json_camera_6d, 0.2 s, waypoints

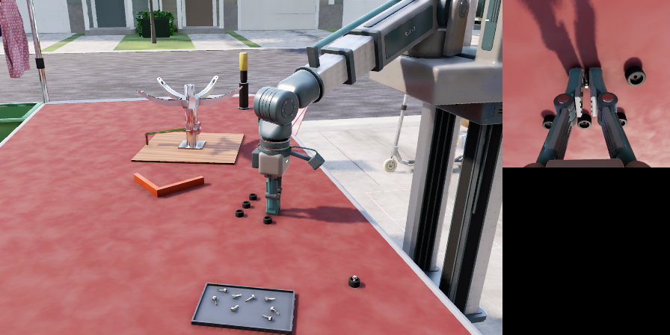R 49 86 997, -1 93 36, -34 34 -88, 6. Base. Camera 456, 0 -93 -36
{"arm": {"position": [0.049, 0.086, 0.997], "rotation": [0.942, 0.126, -0.312, -0.336, 0.336, -0.880], "gripper": 0.006}, "base": [0.000, 0.000, 0.000]}

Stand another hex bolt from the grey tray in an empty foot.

{"arm": {"position": [0.050, 0.086, 0.996], "rotation": [0.942, 0.126, -0.312, -0.336, 0.336, -0.880], "gripper": 0.021}, "base": [0.000, 0.000, 0.000]}
